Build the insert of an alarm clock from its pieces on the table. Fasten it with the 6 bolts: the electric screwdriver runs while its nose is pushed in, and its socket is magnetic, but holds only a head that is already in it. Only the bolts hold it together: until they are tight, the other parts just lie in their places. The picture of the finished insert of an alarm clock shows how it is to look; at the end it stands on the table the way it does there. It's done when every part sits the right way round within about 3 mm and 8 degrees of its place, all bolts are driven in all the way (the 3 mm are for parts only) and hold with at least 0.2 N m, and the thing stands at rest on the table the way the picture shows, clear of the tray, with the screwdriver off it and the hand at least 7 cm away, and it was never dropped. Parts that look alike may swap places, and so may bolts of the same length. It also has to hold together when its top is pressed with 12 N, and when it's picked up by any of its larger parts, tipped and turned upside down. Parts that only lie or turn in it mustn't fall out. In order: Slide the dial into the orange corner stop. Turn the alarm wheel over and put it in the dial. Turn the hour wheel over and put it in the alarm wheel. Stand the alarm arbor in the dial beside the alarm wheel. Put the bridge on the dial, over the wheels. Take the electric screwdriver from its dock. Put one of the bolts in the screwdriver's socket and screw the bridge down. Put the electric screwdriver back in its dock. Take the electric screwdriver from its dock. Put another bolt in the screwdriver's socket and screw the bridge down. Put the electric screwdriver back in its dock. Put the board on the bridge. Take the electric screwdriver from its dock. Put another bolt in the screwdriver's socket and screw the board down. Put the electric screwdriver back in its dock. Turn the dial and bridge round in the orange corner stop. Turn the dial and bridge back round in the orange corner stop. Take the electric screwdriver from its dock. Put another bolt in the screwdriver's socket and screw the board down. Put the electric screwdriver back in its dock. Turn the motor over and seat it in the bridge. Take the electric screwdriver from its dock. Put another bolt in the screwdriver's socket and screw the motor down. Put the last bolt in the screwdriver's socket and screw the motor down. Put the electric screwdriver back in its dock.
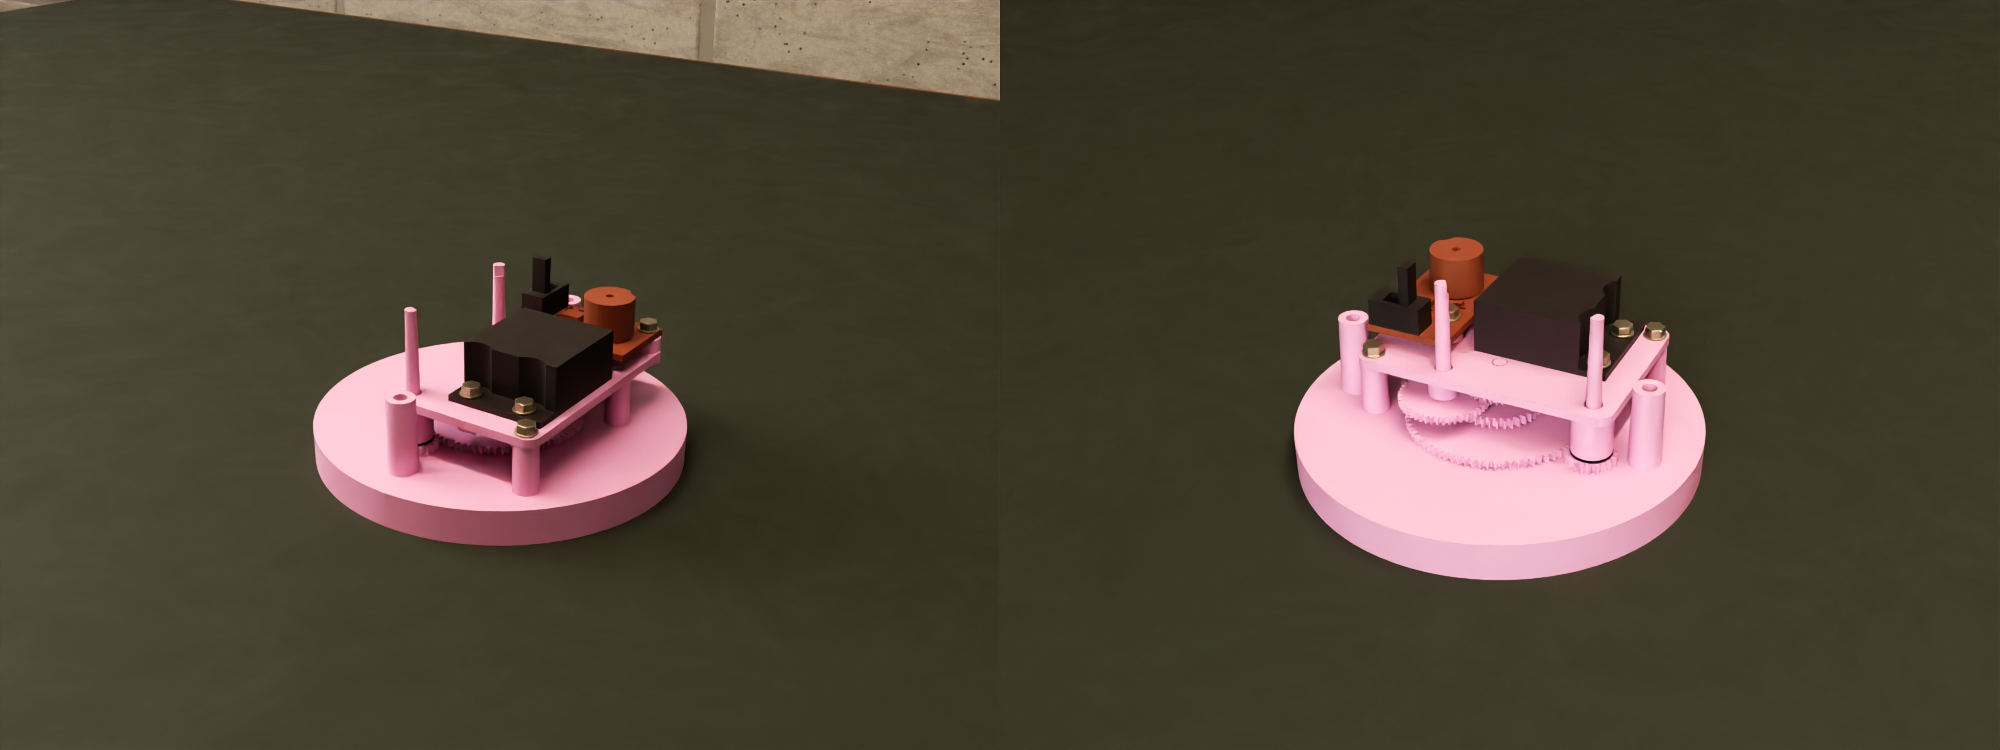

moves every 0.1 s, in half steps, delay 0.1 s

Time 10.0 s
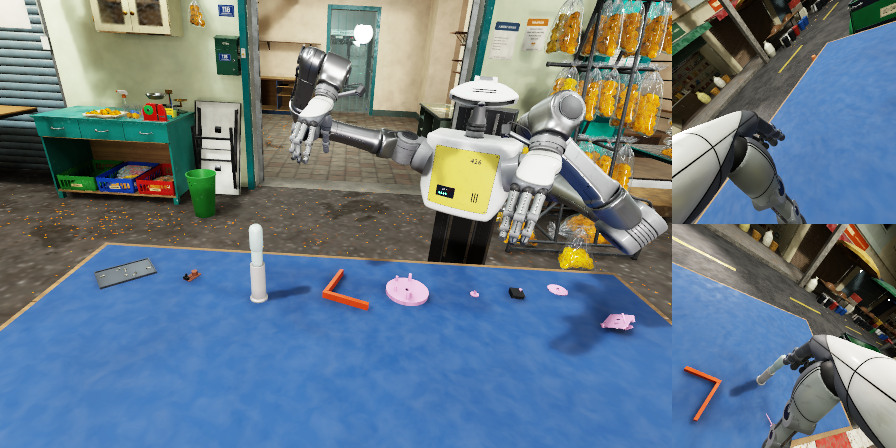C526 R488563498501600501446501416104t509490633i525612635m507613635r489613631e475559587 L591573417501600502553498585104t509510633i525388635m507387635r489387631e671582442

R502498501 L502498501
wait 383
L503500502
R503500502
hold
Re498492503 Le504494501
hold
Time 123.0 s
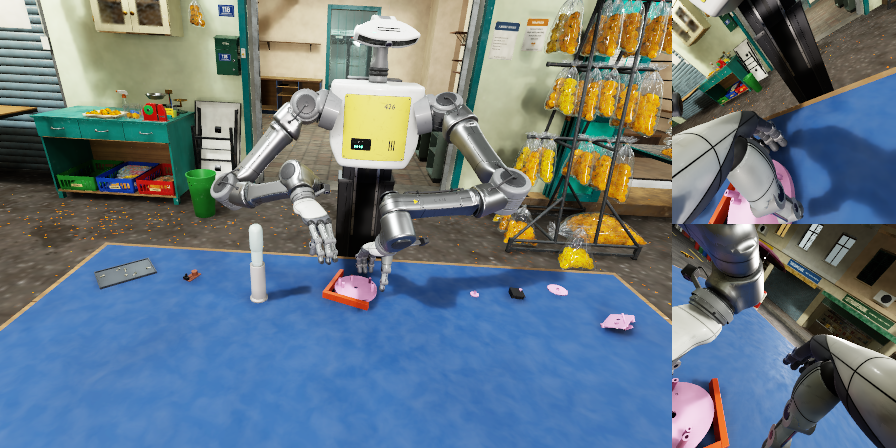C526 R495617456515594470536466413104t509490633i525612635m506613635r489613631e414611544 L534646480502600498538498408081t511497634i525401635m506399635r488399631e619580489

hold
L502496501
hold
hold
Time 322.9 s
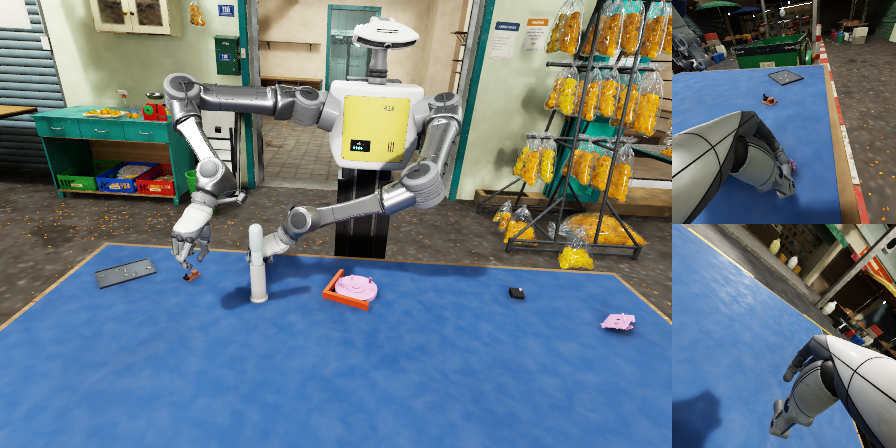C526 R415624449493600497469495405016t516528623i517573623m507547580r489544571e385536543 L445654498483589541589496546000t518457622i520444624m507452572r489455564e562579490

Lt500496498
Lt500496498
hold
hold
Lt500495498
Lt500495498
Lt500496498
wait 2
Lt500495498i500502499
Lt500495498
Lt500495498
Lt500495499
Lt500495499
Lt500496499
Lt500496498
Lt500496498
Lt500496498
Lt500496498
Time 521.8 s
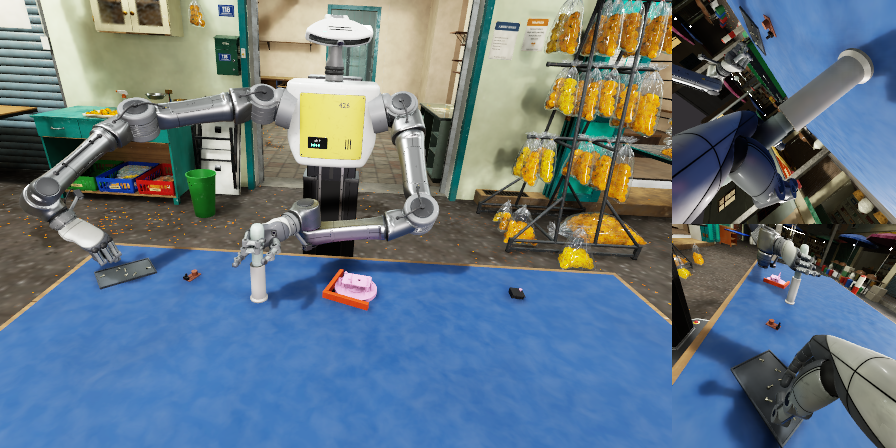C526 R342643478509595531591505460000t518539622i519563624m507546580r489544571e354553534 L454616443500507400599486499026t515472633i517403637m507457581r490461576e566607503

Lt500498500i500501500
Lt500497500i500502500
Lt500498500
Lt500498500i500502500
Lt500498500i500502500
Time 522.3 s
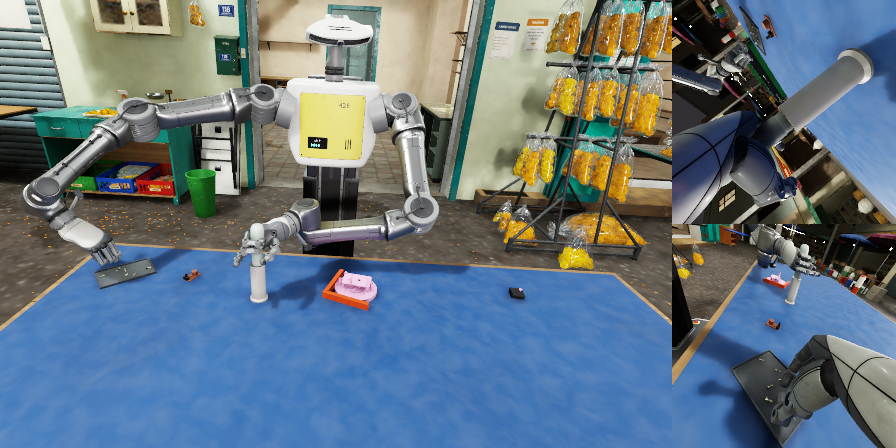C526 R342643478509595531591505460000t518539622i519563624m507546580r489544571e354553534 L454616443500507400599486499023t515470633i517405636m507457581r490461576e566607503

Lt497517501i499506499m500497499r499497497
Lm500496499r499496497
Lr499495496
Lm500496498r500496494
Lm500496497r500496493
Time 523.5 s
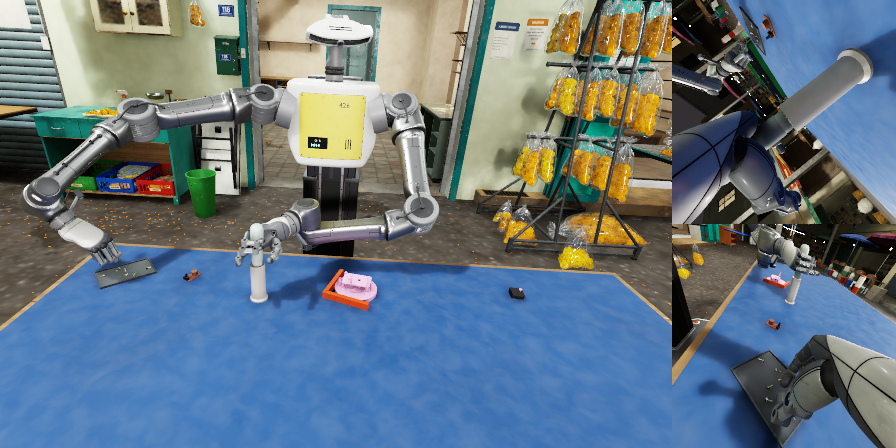C526 R343643478509595531591505460000t518539622i519563624m507546580r489544571e354553534 L454616443500507400599486499038t512487634i516411636m507454583r489459577e566607503

hold
Li500505500
Lt500498500i500505500
Li500505500
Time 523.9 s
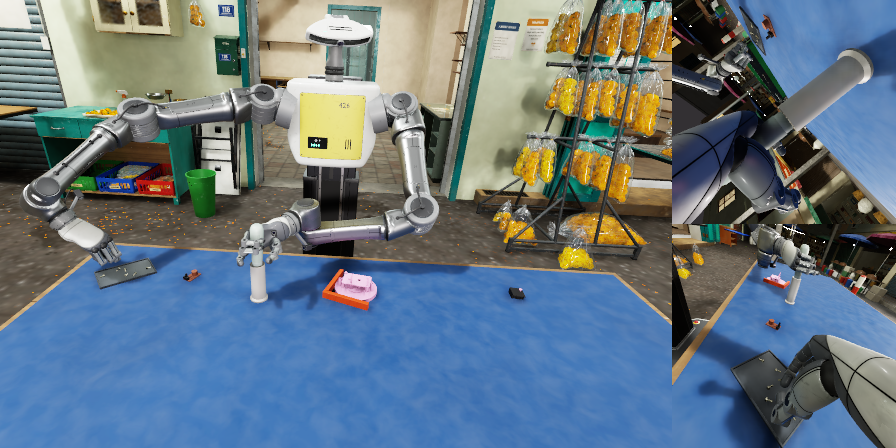C526 R343643478509595531591505460000t518539622i519563624m507546580r489544571e354553534 L454616443500507400599486499033t513485634i516416636m507454583r490459577e566607503

Lt500497500i500506500
Lt500497500i500506500
Lt501496500i500506500
Lt501496500i500506500
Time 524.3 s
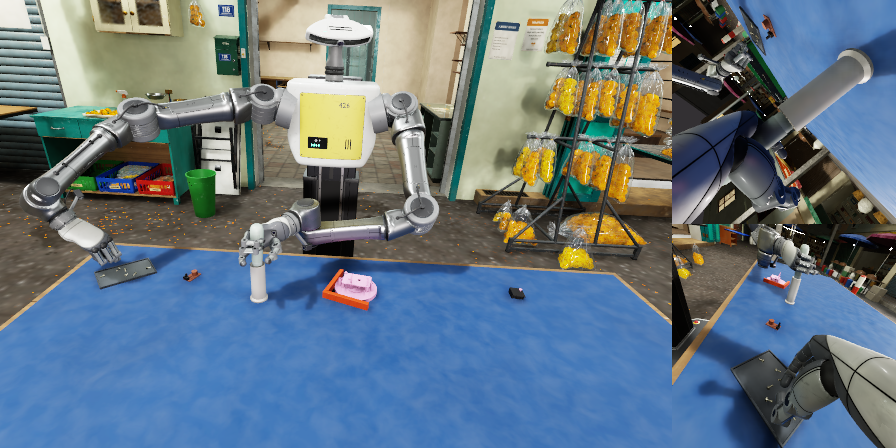C526 R342643478509595531591505460000t518539622i519563624m507546580r489544571e354553534 L454616443500507400599486499027t513482634i516423636m507454583r490459577e566607503

Lt501495500i500501500
Lt501495500
Lt501495500
Lt501495500
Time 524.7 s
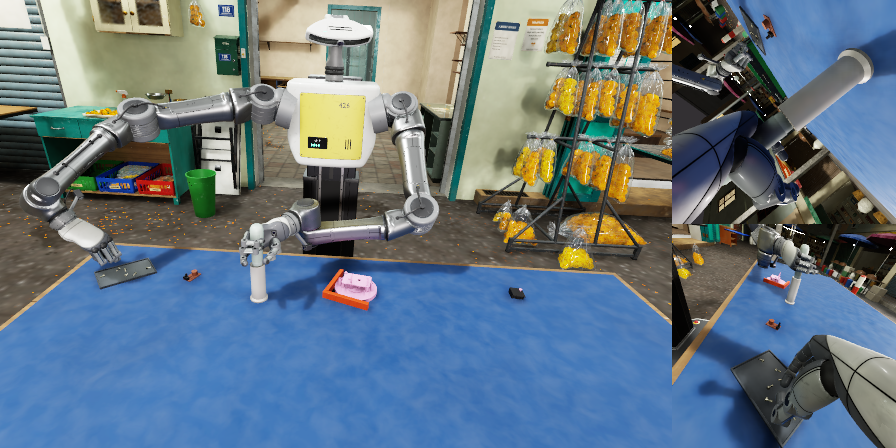C526 R342643478509595531591505460000t518539622i519563624m507546580r489544571e354553534 L454616443500507400599486499021t514477634i516426636m507454583r490459577e566607503

Lt501495500
Lt501496500
Lt501496500
Lt501496500
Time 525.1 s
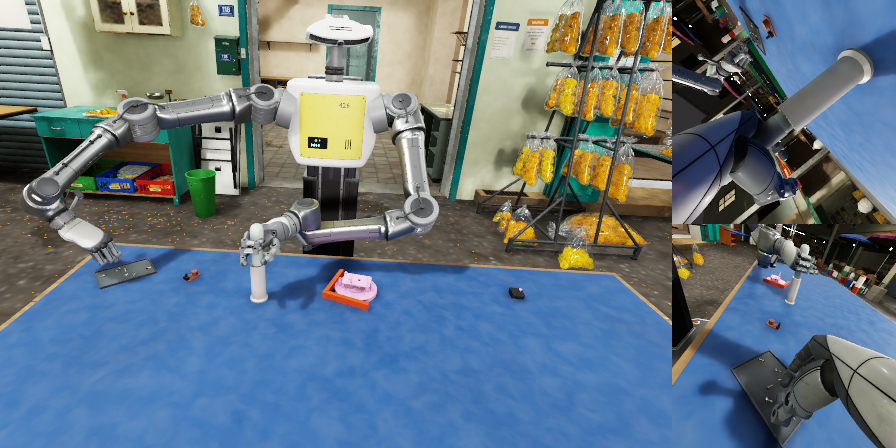C526 R343643478509595531591505460000t518539622i519563624m507546580r489544571e354553534 L454616443500507400599486499015t515471634i516425636m507454583r490459577e566607503

Lt501496500
Lt501496500
Lt501497500
Lt501497500
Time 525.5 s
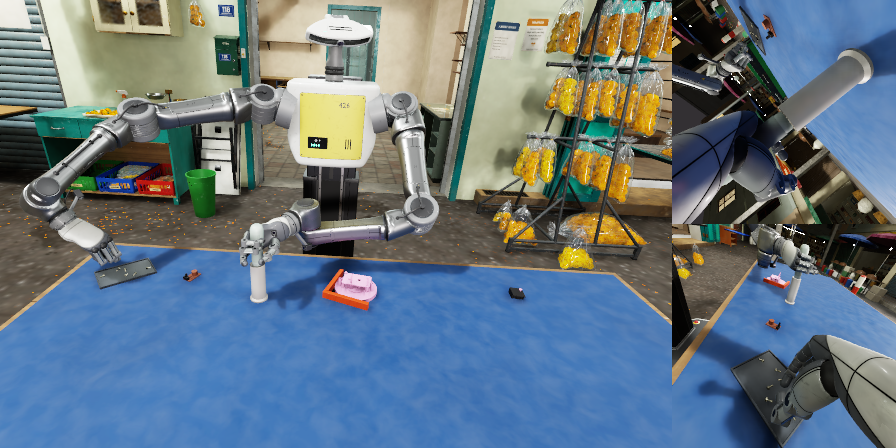C526 R342643478509595531591505460000t518539622i519563624m507546580r489544571e354553534 L454616443500507400599486499010t516466634i516425636m507454583r490459577e566607503

Lt501497500
Lt501497500
Lt501497500
Lt501497501
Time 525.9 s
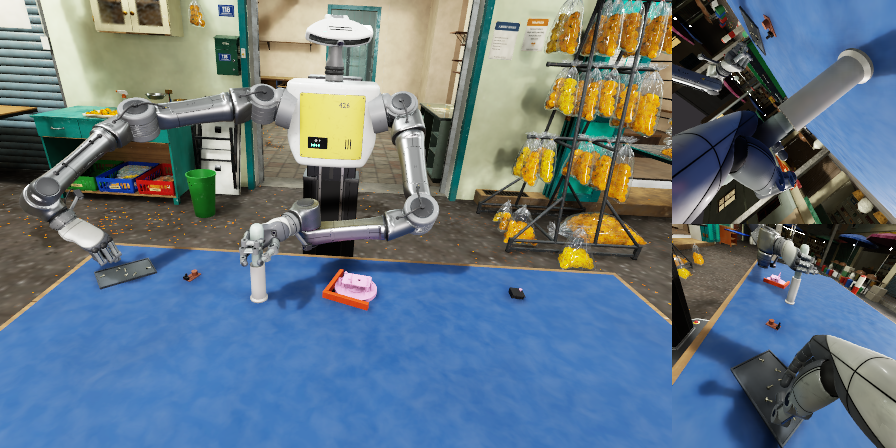C526 R343643478509595531591505460000t518539622i519563624m507546580r489544571e354553534 L454616443500507400599486499006t516462634i516425636m507454583r490459577e566607503

hold
Lt501497500
Lt501495500
Lt500498499i500503499
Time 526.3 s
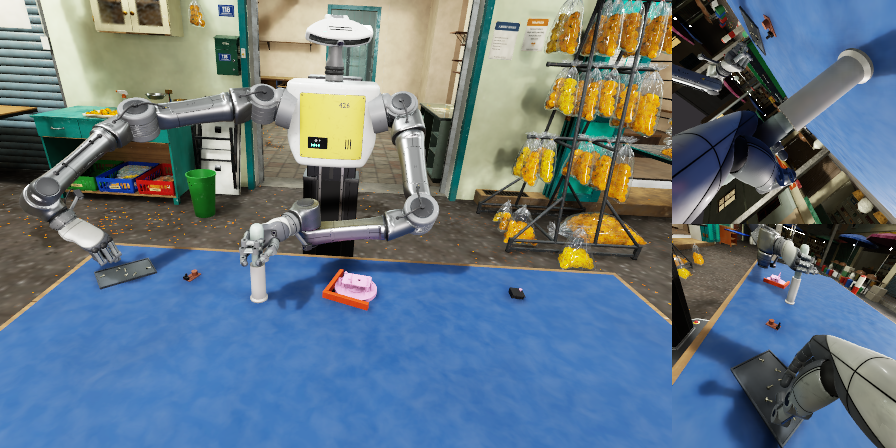C526 R343643478509595531591505460000t518539622i519563624m507546580r489544571e354553534 L454616443500507400599486499003t517459635i516425636m507454583r490459577e566607503

Lt500495498i500507499m500500497r500498493
Lt501495497i501508498m500500496
Lt500496498m500500496
Lt500497499m500500496
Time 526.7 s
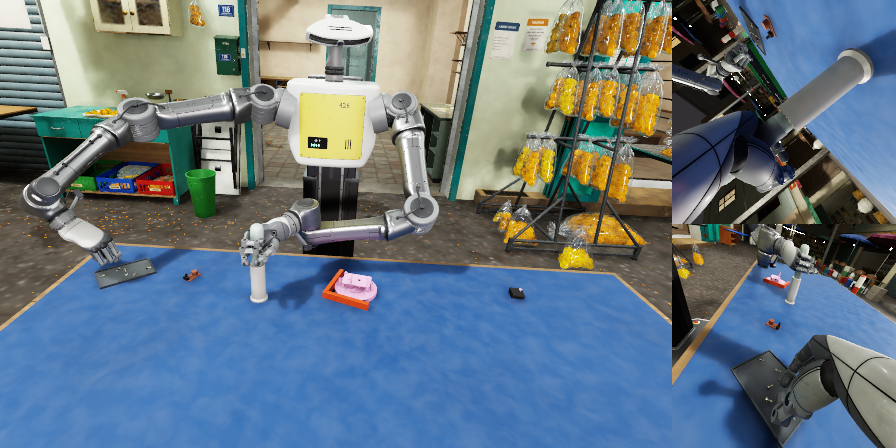C526 R342643478509595531591505460000t518539622i519563624m507546580r489544571e354553534 L454616443500507400599486499000t518454633i517431635m507455582r490460577e566607503

Lt499499500m500500495
Lr500498493
Lt499500500
Lt499500500m500500495
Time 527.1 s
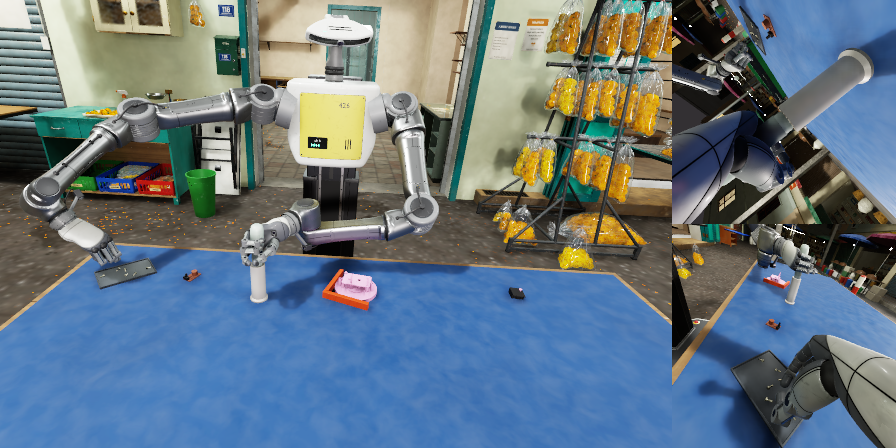C526 R342643478509595531591505460000t518539622i519563624m507546580r489544571e354553534 L454616443500507400599486499000t518451632i517433634m507456581r490461577e566607503

Lt499500500r500497493
Lt499500500
Lt499500500m500500495r500497493
Lt499500500
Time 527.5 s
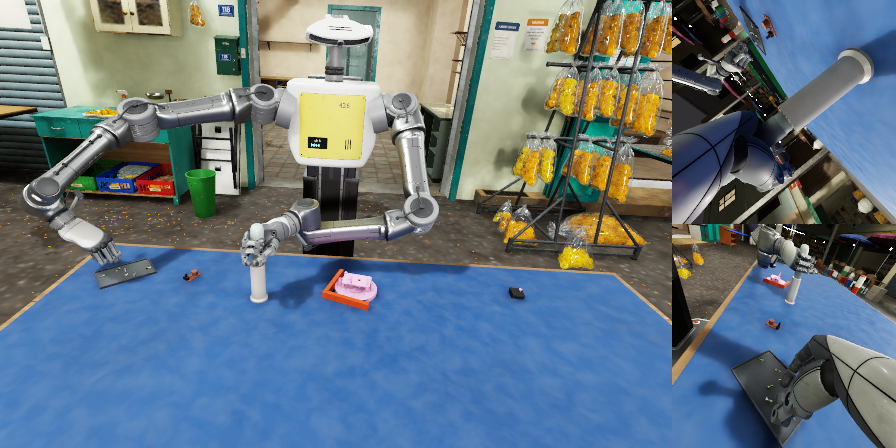C526 R342643478509595531591505460000t518539622i519563624m507546580r489544571e354553534 L454616443500507400599486499000t518451632i517434634m507456581r490461576e566607503

Lt499500500
Lt499500500
Lt499500500
Lt499500500
Lt499500500
Lt499500500
Lt499500500
Lt499500500
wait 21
Lm500500495
hold
hold
Lr500497493
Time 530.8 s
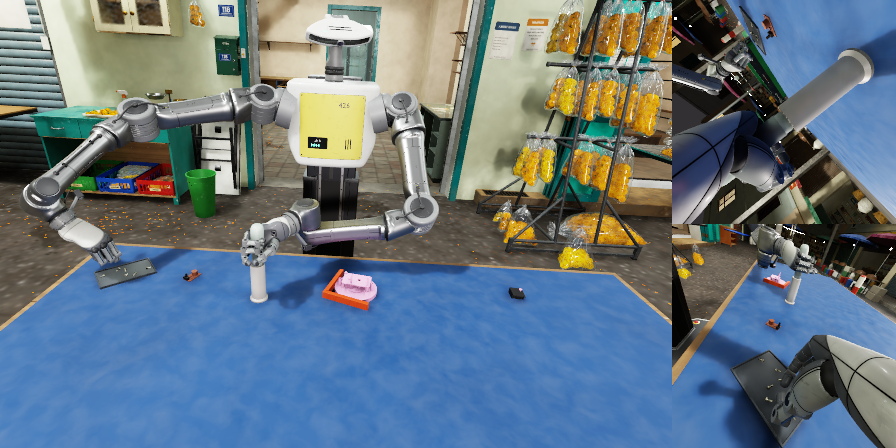C526 R342643478509595531591505460000t518539622i519563624m507546580r489544571e354553534 L454616443500507400599486499000t518452632i518434634m507457581r490461576e566607503

hold
hold
hold
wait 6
L503494502
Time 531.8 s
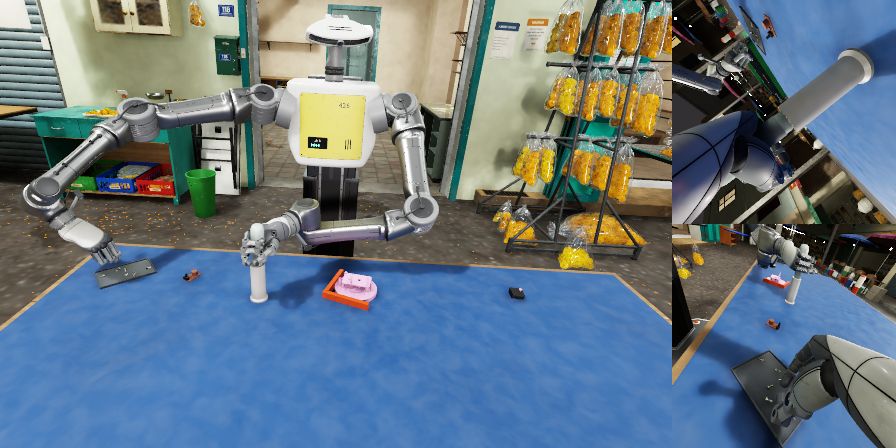C526 R342643478509595531591505460000t518539622i519563624m507546580r489544571e354553534 L454616443500507400599486499000t518452632i518434634m507457580r490461576e566607503

L502490501
L502480501r499497493
R502496504 L502470501m500500495
L500458503t499499500e499476480
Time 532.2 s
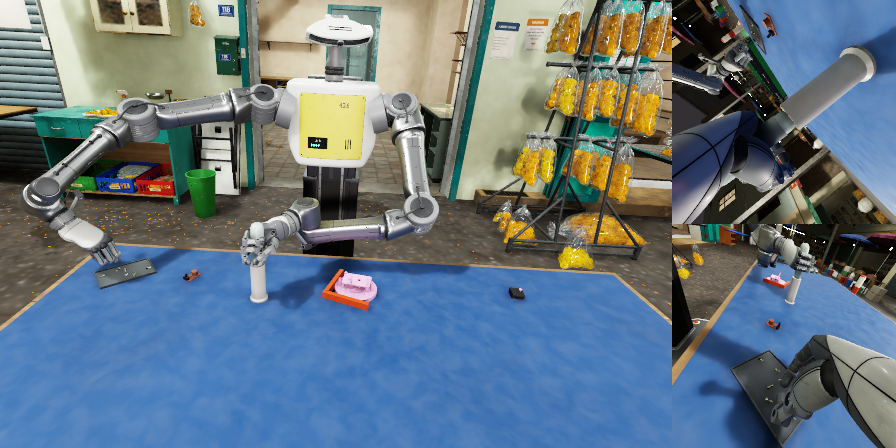C526 R342643478509595531591505460000t518539622i519563624m507546580r489544571e354553534 L454615442500506400599486499000t518452632i518434634m507457580r490462575e566606503

L502448504t499499500r500497493
L502436501m500499495
L502430501t499500500r500497493
L500424503t499500500r500497493e496458471
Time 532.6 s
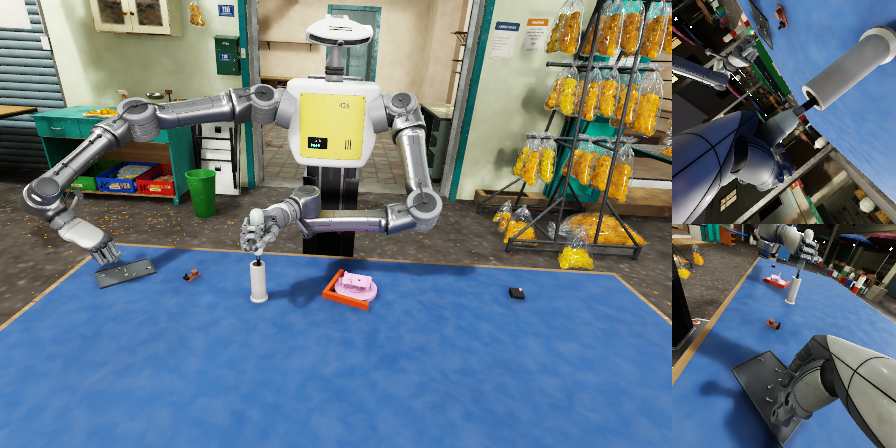C526 R342643478509595531591505460000t518539622i519563624m507546580r489544571e354553534 L454605442500506400599486499000t518451632i518434634m507458579r490463574e567601498

L500424503t499500500
L500422493499500502500t499500500r500497493
L499422484499502502500e495446469
L492422470502504501500i500501500
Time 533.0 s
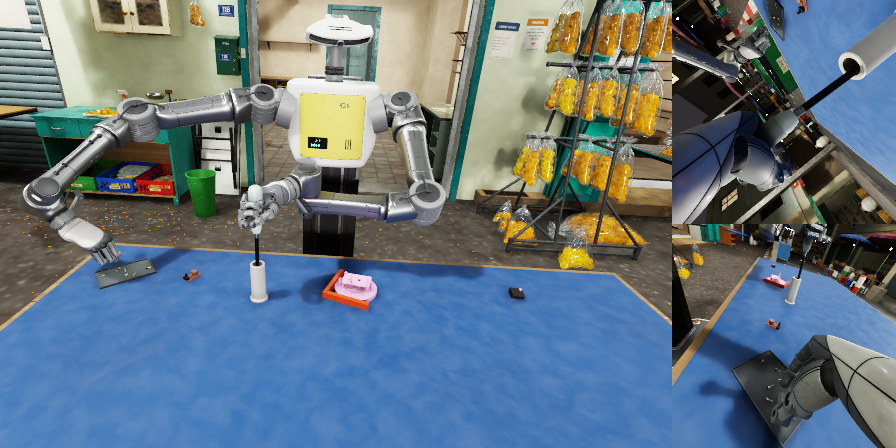C526 R342643478509595531591505460000t518539622i519563624m507546580r489544571e354553534 L454589442499506400599486499000t518451632i518434634m507459579r490463574e566592493

L485422458502506501500r500496493
L483422447502506501500
L486420439500506500500t500499499
L489422439500508500500t500499499
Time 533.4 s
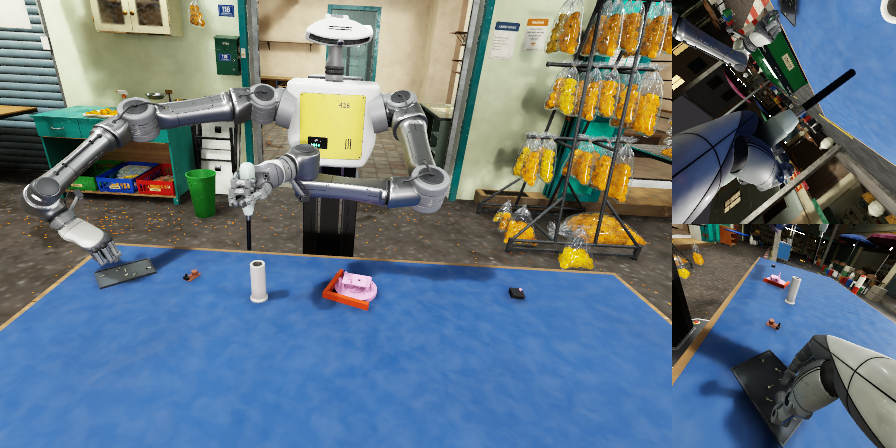C526 R342643478509595531591505460000t518539622i519563624m507546580r489544571e354553534 L450572432496506400599487495000t518451632i518435634m507459579r490463573e564579486

L493430444502508501500t499499500
R503496502 L497444459502506501500t499500500
L497460476t499500500
L500480490t499500500
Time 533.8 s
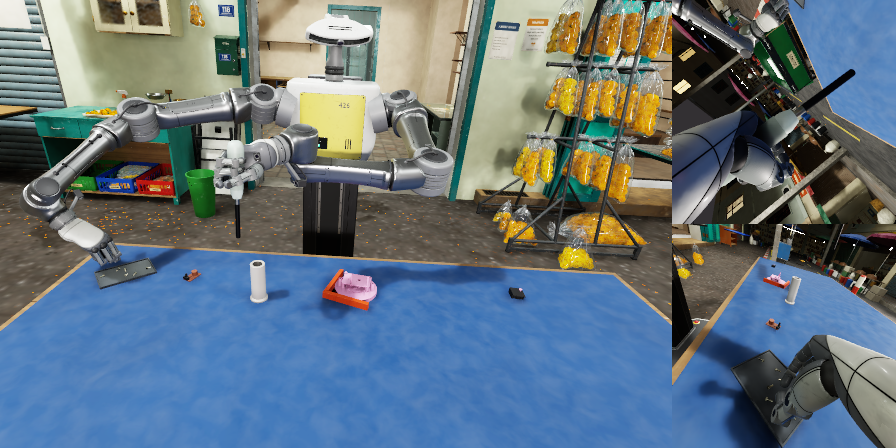C526 R342643478508595531591505459000t518539622i519563624m507546580r489544571e354553534 L448558420491506401599486491000t519450632i518435634m507459579r490463573e563566481

Lt499500500
Lt499500500
L503496502t499500500
Lt499500500
Lt499500500
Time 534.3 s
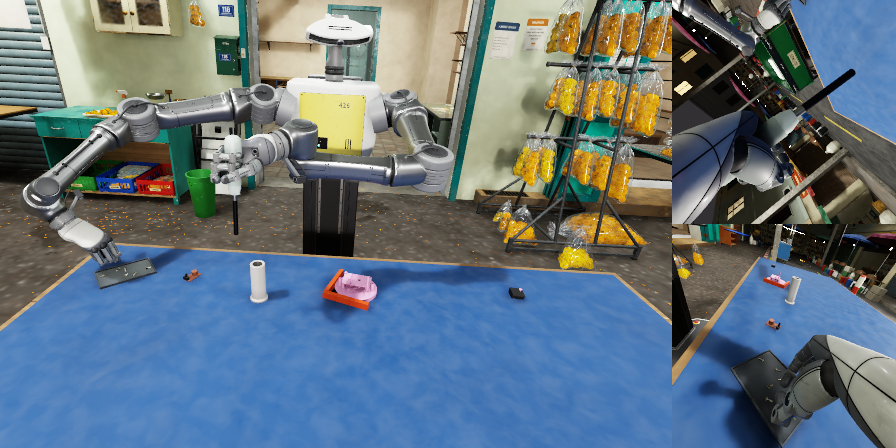C526 R342643478509595531591505460000t518539622i519563624m507546580r489544571e354553534 L447556419491506401599486490000t519451632i518435634m507459579r490463573e562564481

Lt499500500
Lt499500500
Lt499500500
hold
Lt499499500
Lt499499500
Lt499500500
Lt499500500
Lt499500500
Lt499499500
Lt499499500
Lt499499500
hold
Li500501500
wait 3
Li500501500
hold
hold
Lt500499500i500502500
hold
R502500504t500501500 Lt500498499
R504506505 Lt500498499i500502499
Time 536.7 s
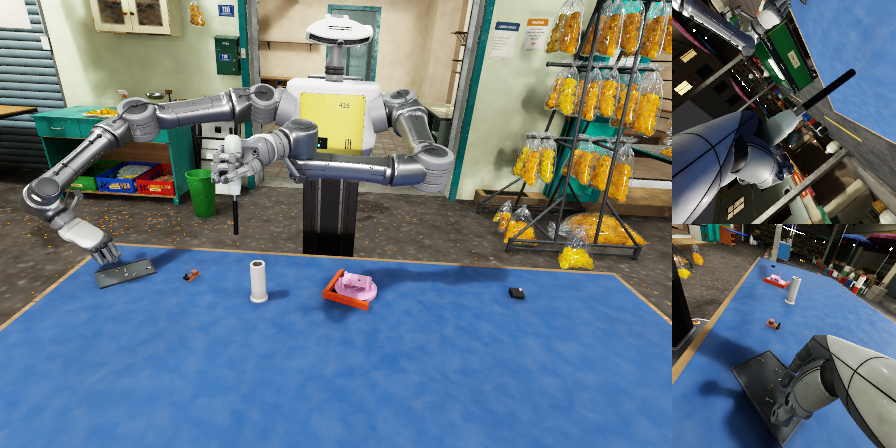C526 R342643478509595531591505460000t518539622i519563624m507546580r489544571e354553534 L447556419491506401599486490000t519450633i518435634m507459579r490463573e562564481

R504516508 Lt500498499
R508526510499498502500 Lt500498500
R506530512499496502500 Lt500498500i500502500
R506528512500496500500e513524482 Lt500498500
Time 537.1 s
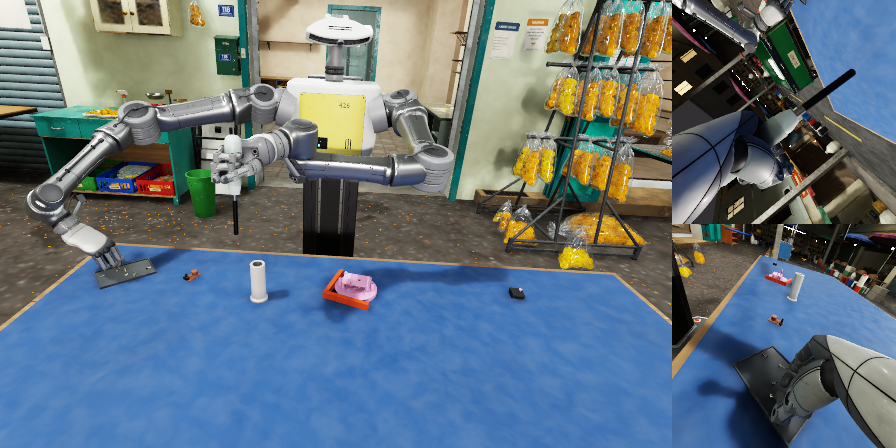C526 R343648479508595531592505461000t518539622i519563624m507546580r489544571e354555534 L447556419491506401599486490000t519450633i517436634m507459579r490463573e562564481

R505522511 Lt500498499
R504514505 Lt500497499i500503499
R502508504 Lt500497499
R502504504 Lt500497499
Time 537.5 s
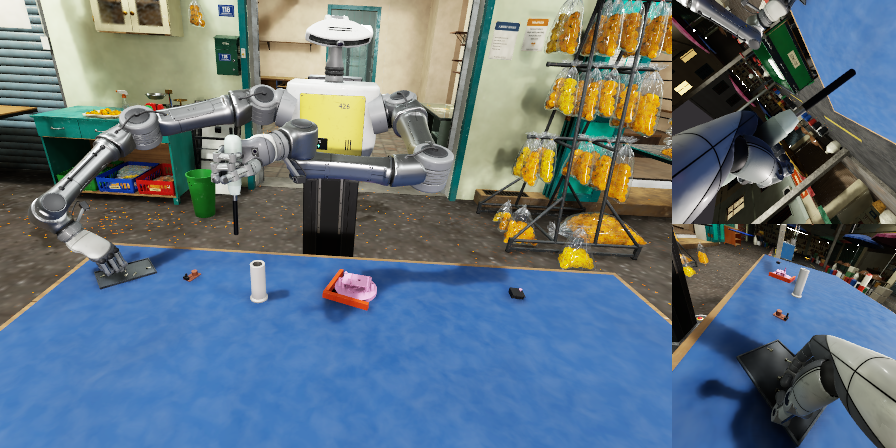C526 R343653481508595531592505462000t518539622i519563624m507546580r489544571e355559533 L447556419491506401599486490000t519449633i517436634m507459579r490463573e562564481

R502502504 Lt500497499
Lt500497499
R502502504 Lt500497499
Ri499500501 Lt500497499
Lt500497499
Lt500497499
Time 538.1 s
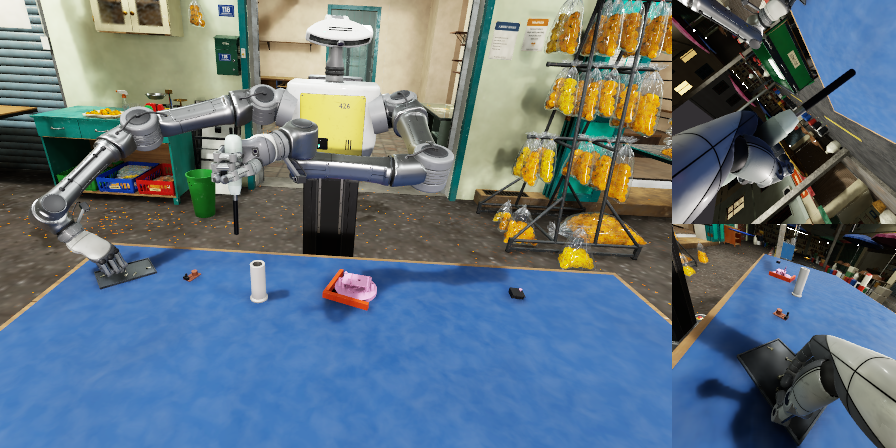C526 R343653481508595531592505462000t518540622i519561623m507546580r489544571e356559532 L448556419491506401599486490000t519449633i517436634m507459579r490463573e562564481

Lt500497499
Lt500497499
Lt500497499
Lt500497499
Ri499501502 Lt500498499
Lt500498499
Lt500497499
Lt500497499
R501500506 Lt500497499
R501498506 Lt500497499
Lt500497499
R504500505 Lt500497499
R504502505 Lt500498499
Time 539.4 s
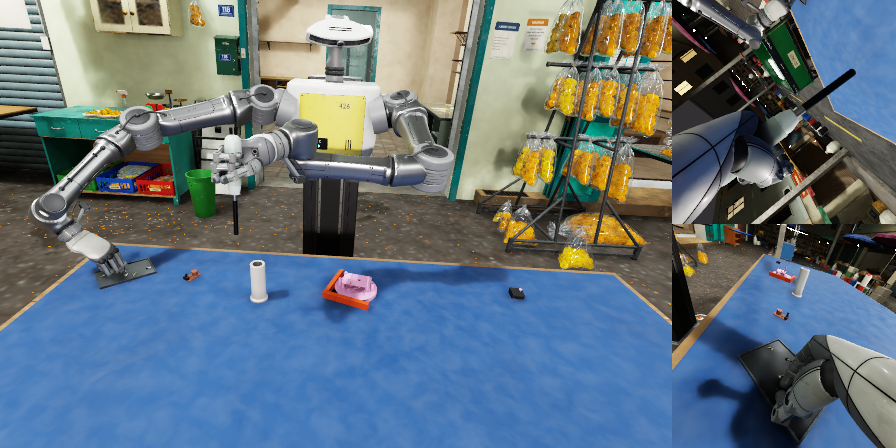C526 R343653481508595531592505462000t518539622i519562624m507546580r489544571e355559533 L447556419491506401599486490000t519449633i517436634m507459579r490463573e562564481

R502504504 Lt500498499
Ri499502501 Lt500497499
Lt500497499
R502504504 Lt500497499
Lt500497499
Lt500497499
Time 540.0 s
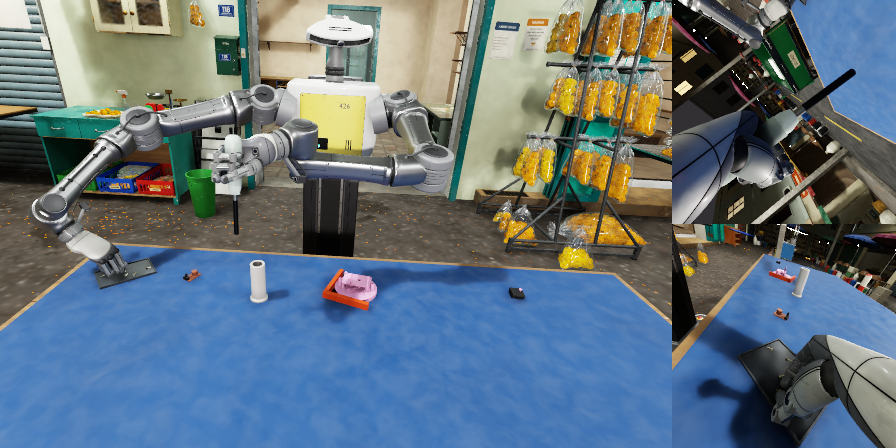C526 R343653481508595531592505462000t518539622i519561623m507546580r489544571e355560533 L448556419491506401599486490000t519449633i517436634m507459579r490463573e562564481

Rt500501500i499500501 Lt500497499
Rt500503499i500498499m500501500 Lt500498499
R502504504t501506498i501495498m500500497r500500497 Lt500498499
Ri501495498m500500496 Lt500498499
R504502505t500504499r500500497 Lt500497499
Rt500502500m500500497r500500497 Lt500497499
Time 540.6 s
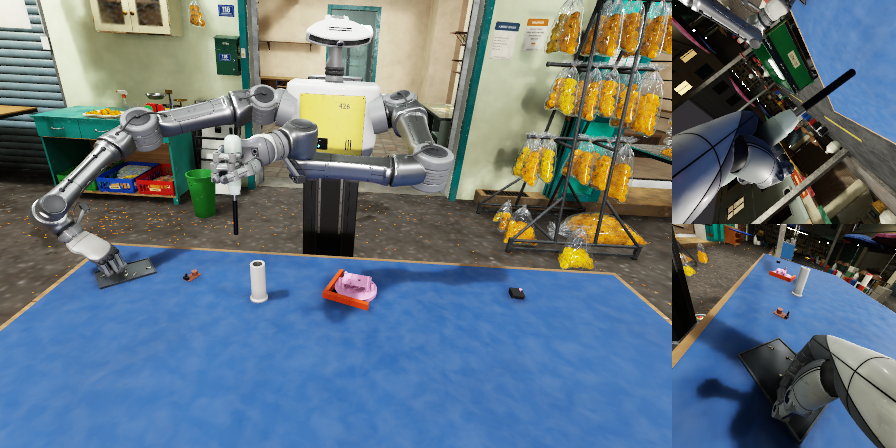C526 R343654481508595531592505462000t519544621i520557621m507547577r489544569e356560533 L447556419491506401599486490000t519449633i517436634m507459579r490463573e562564481

Rt500503500i500498500m500500497r500500497 Lt500497500
Rt500502500m500500497r500500497 Lt500497500
Rt500503500m500500497r500500497 Lt500497499
Rt500503499i500497499m500500497r500501497 Lt500497499
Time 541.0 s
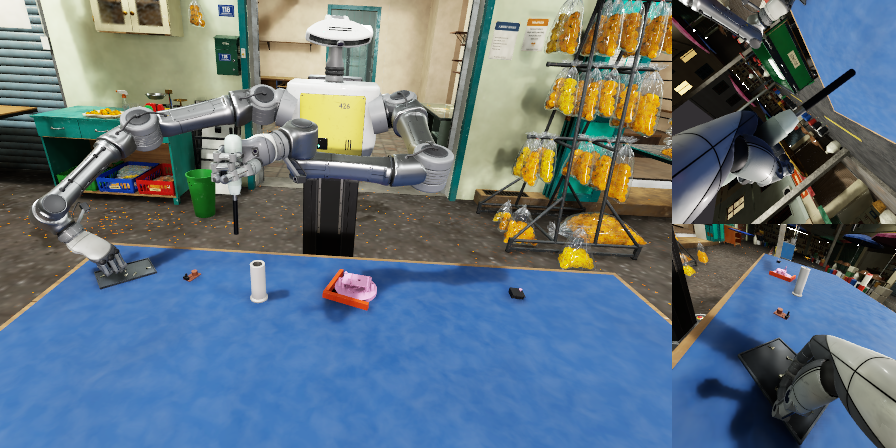C526 R343654481508595531592505462000t519544621i520557622m507547573r490544565e355560533 L448556419491506401599486490000t519450634i517436634m507459579r490463573e562564481

Rt500503499m500500497r500501497 Lt500497499
Rt500503499m500500497r500501497 Lt500497499
Rt500503499m500501498 Lt500497499
Rt500503499m500501498r499501499 Lt500497499
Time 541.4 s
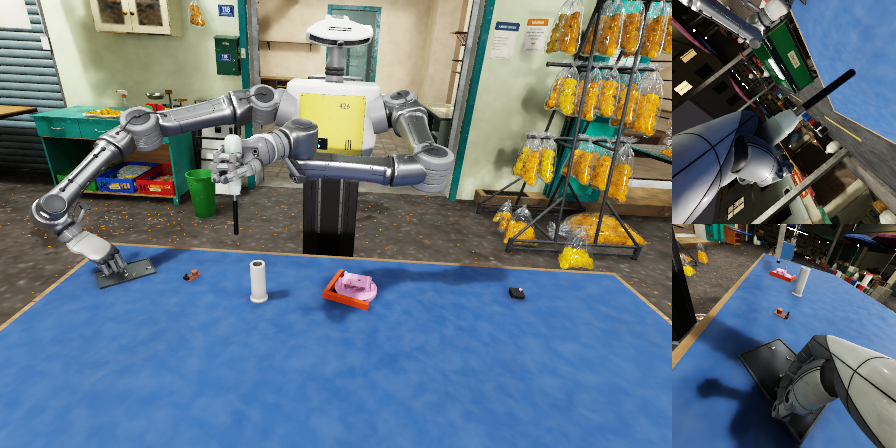C526 R343654481508595531592505462000t519544621i520557622m507547570r489545561e355560533 L448556419491506401599486490000t519449633i517436634m507459579r490463573e562564481

Rt500503499m500501499r499502499 Lt500497499
R505498503t500503499m500501499 Lt500497499
Lt500497499
R503496502t500504499 Lt500497499
Rt500504499 Lt500497499
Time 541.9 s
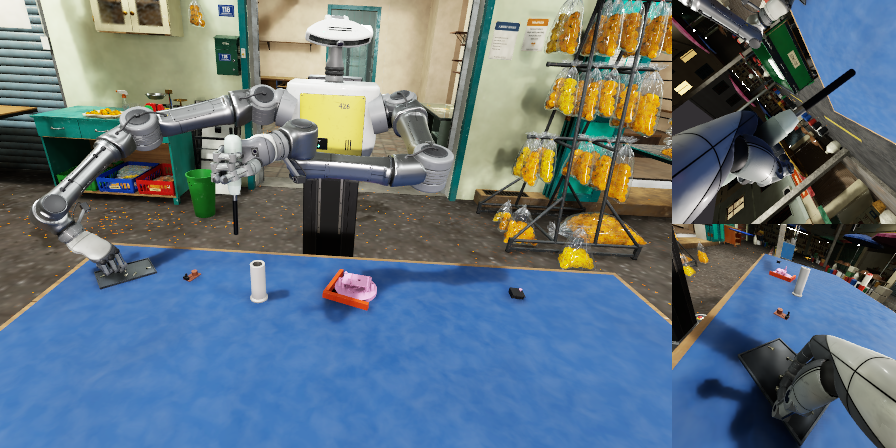C526 R343654481508595531592505462000t519544621i520557622m507548568r489547560e355559533 L447556419491506401599486490000t519449633i517436634m507459579r490463573e562564481

R502494504t500504499 Lt500497499
R503492502t500504499 Lt500497499
R503492502t500504499i501497499 Lt500497499
Rt500504499i501496499 Lt500497499
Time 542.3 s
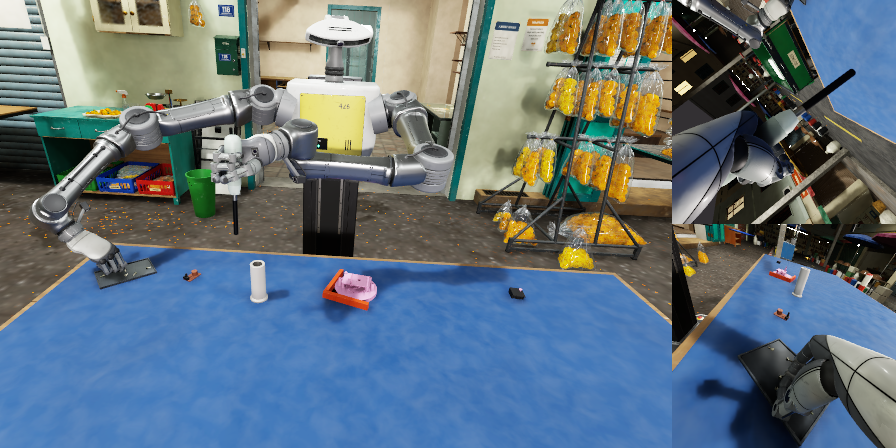C526 R343653481508595531592505462000t519545622i520557622m507548568r489547560e355559533 L447556419491506401599486490000t519449633i517436634m507459579r490463573e562564481

Lt500497499
R502496501t500504498 Lt500497499
Rt500505498i500496498 Lt500497499
R503496502t500505498 Lt500497499
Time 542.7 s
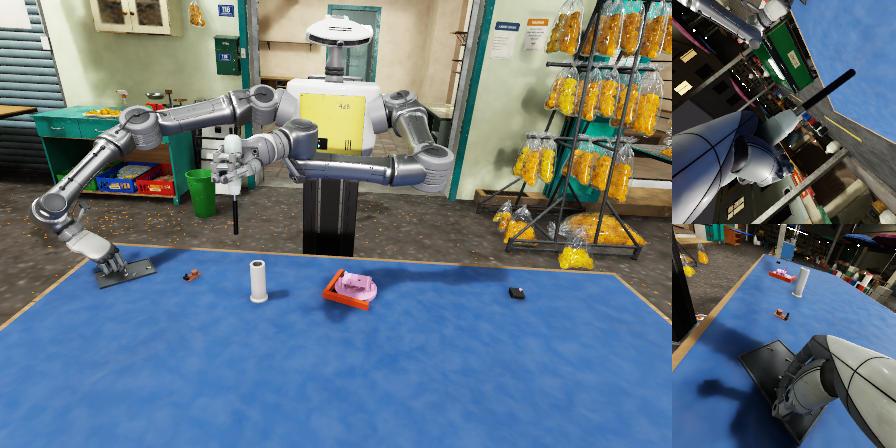C526 R343653481508595531592505462000t519545622i520557623m507548568r489547560e355559533 L447556419491506401599486490000t519449633i517436634m507459579r490463573e562564481

Rt500505498 Lt500497499
Rt500505498 Lt500497499
Rt500505498 Lt500497499
Rt500505498 Lt500497499
Rt500505498 Lt500497499
Rt500505498 Lt500497499
Rt500505498 Lt500497499
Rt500505498 Lt500497499
R503498502t500505498 Lt500497499
R503500502t500504498 Lt500497499
R502502504t500502499i500499499 Lt500497499
